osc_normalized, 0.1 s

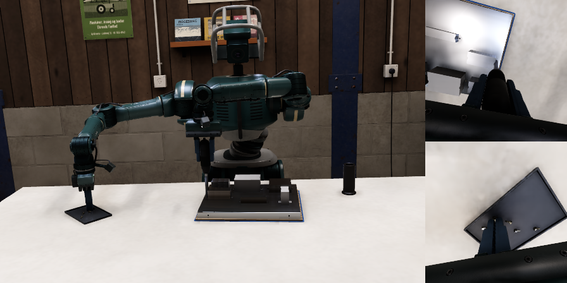R 452 -503 775, 0 1 -100, 95 31 0, 2. L 419 -110 925, 0 0 -100, -6 -100 0, 33. Base. Camera 1792 35 1279, -97 -8 -21, -8 100 -5

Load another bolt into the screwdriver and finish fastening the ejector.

[0.000, 0.000, 0.000, 0.000, 0.000, 0.000, 1.00, 0.000, 0.000, 0.000, 0.000, 0.000, 0.000, 0.72, 0.000, 0.000, 0.000]
